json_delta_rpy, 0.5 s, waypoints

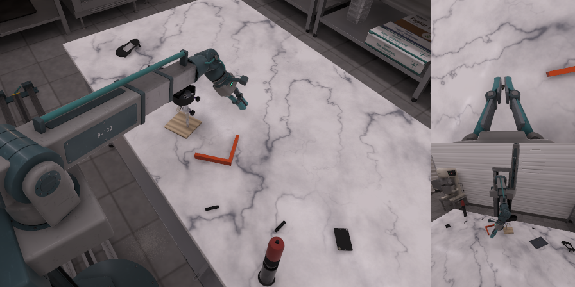R 755 166 81, 45 -37 -82, -83 -51 -22, 6. Base. Camera 141 -568 972, 36 54 -76, 83 -56 0

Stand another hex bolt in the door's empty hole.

{"arm": {"position": {"x": 1.8, "y": -212.6, "z": -8.3}, "rotation": {"roll": -15.9, "pitch": -6.5, "yaw": -5.0}, "grip": 0.00}, "base": {"forward": 0.0, "left": 0.2, "turn_left": 0.0}}
